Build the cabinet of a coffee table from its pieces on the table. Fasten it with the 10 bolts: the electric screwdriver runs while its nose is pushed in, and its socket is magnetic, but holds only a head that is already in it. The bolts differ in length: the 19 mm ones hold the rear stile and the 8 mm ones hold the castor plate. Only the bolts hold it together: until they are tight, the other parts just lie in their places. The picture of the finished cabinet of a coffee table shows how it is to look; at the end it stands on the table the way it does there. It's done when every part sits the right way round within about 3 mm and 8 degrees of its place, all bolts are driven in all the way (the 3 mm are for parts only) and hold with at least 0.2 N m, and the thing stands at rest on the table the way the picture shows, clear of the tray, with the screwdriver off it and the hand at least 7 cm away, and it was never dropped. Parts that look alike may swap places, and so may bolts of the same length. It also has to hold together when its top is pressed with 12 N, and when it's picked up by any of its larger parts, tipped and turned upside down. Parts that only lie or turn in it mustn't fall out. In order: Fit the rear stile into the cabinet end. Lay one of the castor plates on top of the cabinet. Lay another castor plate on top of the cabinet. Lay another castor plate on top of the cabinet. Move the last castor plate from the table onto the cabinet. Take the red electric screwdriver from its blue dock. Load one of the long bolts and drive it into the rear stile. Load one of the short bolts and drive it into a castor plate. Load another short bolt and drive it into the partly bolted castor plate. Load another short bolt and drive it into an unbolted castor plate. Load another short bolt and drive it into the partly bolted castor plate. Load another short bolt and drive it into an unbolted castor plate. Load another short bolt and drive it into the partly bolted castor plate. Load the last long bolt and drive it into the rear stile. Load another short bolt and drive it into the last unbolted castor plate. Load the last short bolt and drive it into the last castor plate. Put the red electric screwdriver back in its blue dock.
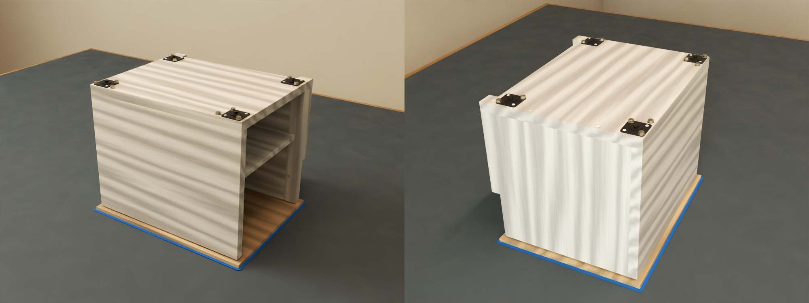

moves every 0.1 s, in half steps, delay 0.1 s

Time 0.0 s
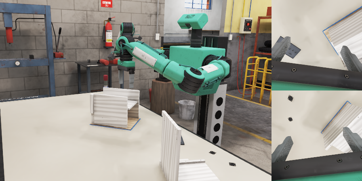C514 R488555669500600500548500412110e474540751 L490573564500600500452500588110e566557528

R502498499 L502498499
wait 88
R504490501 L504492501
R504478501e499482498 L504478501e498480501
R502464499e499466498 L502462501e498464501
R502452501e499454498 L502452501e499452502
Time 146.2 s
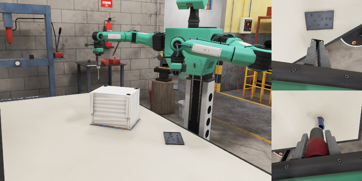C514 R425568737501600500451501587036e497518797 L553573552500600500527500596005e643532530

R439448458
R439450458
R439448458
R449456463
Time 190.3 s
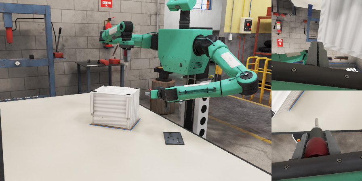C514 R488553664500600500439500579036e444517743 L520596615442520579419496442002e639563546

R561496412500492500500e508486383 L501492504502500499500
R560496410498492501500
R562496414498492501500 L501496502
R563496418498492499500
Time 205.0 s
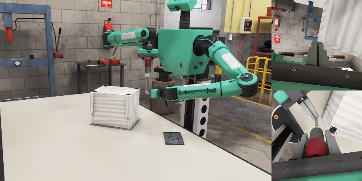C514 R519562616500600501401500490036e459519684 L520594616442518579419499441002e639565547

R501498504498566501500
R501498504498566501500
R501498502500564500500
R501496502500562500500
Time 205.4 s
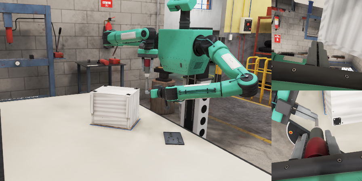C514 R519562616500600501405499533036e459518685 L520594616442518579419499441001e639565547

R501498502499534498500
R502498501498498499500
R502498501498486499500
R501496504500506500500
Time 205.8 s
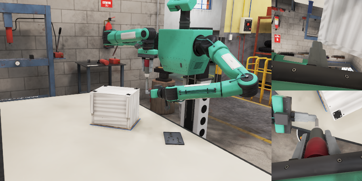C514 R519563616500600501415499553036e459517684 L520594615442518579419499441000e639565547

hold
hold
L501498502
hold
hold
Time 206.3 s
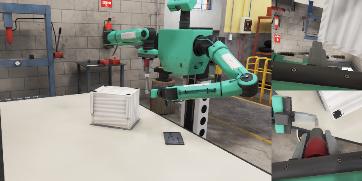C514 R519563616500600502418499557036e459517684 L520594615442518579419499441000e639565547

hold
hold
hold
hold
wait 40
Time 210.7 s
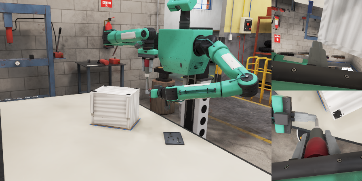C514 R519563616500600502418499557036e459517684 L520594615442518579419499441000e639565547

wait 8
L504498499
L507498496
L510498491
L512498486500500500514
L516500478500500500510
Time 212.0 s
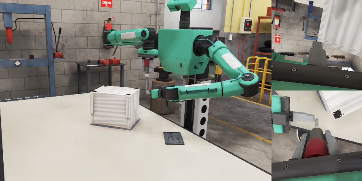C514 R519563616500600502418499557036e459517684 L521594614442518579419499441000e641564547

L517502480e519502507
L512502486
L506500494e508508506
L502500499
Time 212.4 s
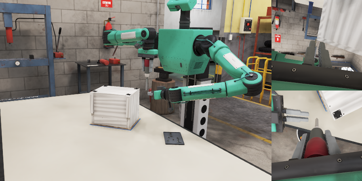C514 R520562616500600502418499557036e459517684 L524595610442518579419499441010e645563548

hold
hold
hold
hold
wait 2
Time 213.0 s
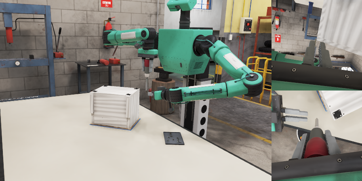C514 R519563616500600502418499557036e459517684 L524595609442518579419499441010e645564548

hold
hold
hold
hold
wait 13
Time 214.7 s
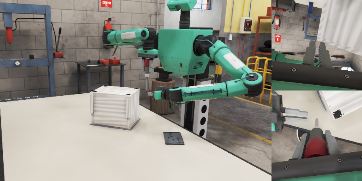C514 R519563616500600502418499557036e459517684 L524595609442518579419499441010e645564548

hold
hold
hold
hold
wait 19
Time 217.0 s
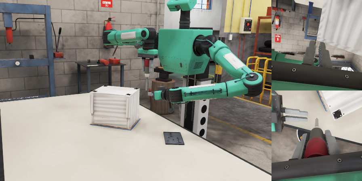C514 R519563616500600502418499557036e459517684 L524595609442518579419499441010e645564548

hold
hold
hold
hold
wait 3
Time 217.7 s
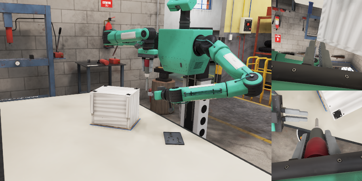C514 R519563616500600502418499557036e459517684 L524595609442518579419499441010e645564548

hold
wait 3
R499494502 L504500499497500497500
R499488502 L508506491494500494500
R495476506500504500500 L511516482488500489500
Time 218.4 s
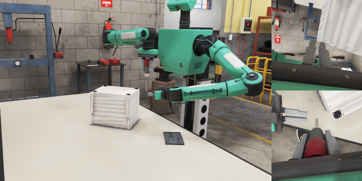C514 R519562616500600502418499557036e459517684 L525595609442520579419500441010e646563548

R489464512498510501500 L515524473482498481500
R479456521498518501500 L521532458473498473500
R467454529498526501500 L527540444467498468500
R452462536498532501500 L530546434464498463500
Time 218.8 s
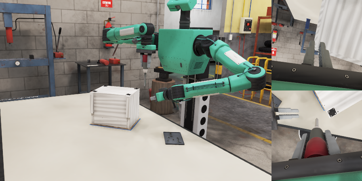C514 R516555618500600501424499564036e458513687 L529602601446541574420504440010e647556546

R444472542499536498500 L532546434461496462500
R444488542499534498500 L532546434459494462500
R451502538498528501500 L532546434459494462500
R465510530500520500500 L533546429459494462500
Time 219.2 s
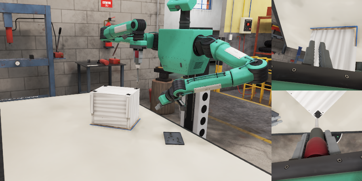C514 R504551626501600500442501581036e452511700 L536612586460572556424508435010e647547543

R479514519500514500500 L532546427460494464500
R490514509 L533544429458492465500
R495510506 L533542431458492465500e465494490
L533538431458492467500
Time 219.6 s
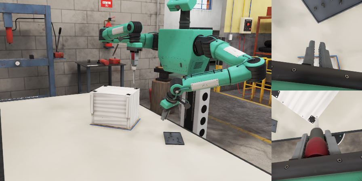C514 R500555629500600500449501586036e449513706 L544623568483595526431507428010e641544541

L533536436459492469500
L528538448465494473500
L523540459473496479500
L515536474481496485500
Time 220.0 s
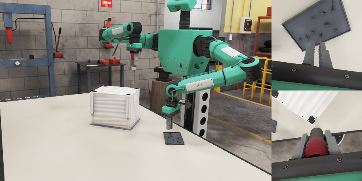C514 R500555629500600500449501586036e449514706 L550632556501600501436501423010e635546540

L510530486489498491500
R501498504 L505520496
L502512499498500499500
L500504500
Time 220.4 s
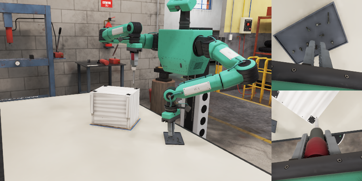C514 R500555629500600500449501586036e449514706 L551637553506600496437500423010e633548540

L501500502
hold
hold
hold
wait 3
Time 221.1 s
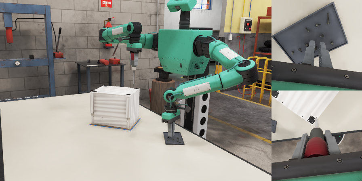C514 R500555629500600500449501586036e449514706 L551637553506600495437500423010e633548540

hold
hold
hold
hold
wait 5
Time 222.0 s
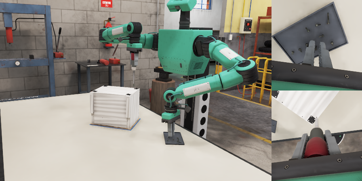C514 R500555629500600500449501586036e449514706 L551637553506600495437500423010e633548540

hold
hold
hold
hold
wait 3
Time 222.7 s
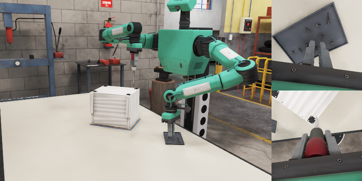C514 R500555629500600500449501586036e449514706 L551637553506600495437500423010e633548540

hold
hold
hold
hold
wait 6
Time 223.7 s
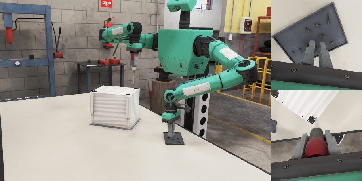C514 R500555629500600500449501586036e449514706 L551637553506600495437500423010e633548540

hold
hold
hold
hold
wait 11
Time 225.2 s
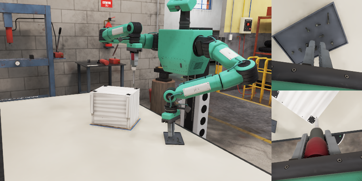C514 R500555629500600500449501586036e449514706 L551637553506600495437500423010e633548540

hold
hold
hold
hold
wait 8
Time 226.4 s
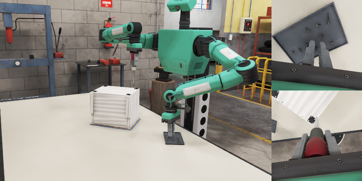C514 R500555629500600500449501586036e449514706 L551637553506600495437500423010e633548540

hold
hold
hold
hold
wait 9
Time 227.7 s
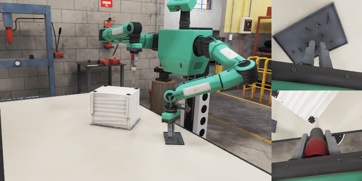C514 R500555629500600500449501586036e449514706 L551637553506600495437500423010e633548540

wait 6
R501498502
R501502502
R501506502
R501508504
